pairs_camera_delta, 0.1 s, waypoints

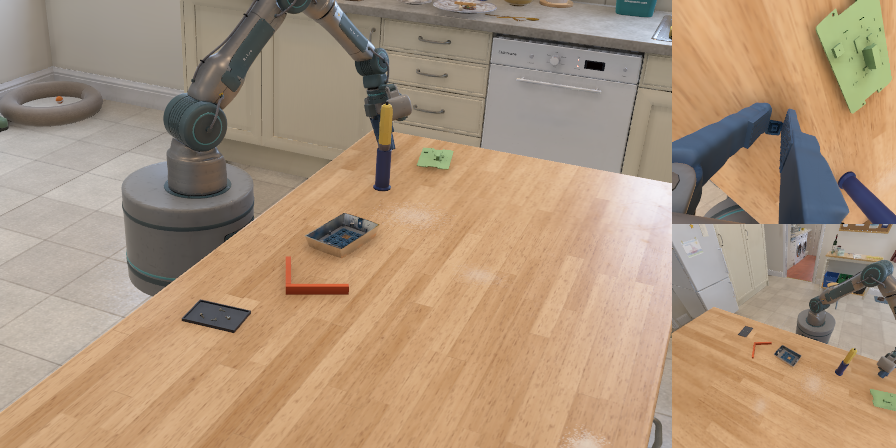R 154 -227 2485, 21 94 26, 39 16 -91, 17. Base. Camera 914, 3 -90 -44

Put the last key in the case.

position x=-5 y=-18 z=-13 rotation rx=-0.1 ry=+0.0 rz=+0.0 grip=-1 | base forward=+0 left=+1 turn_left=+0.0
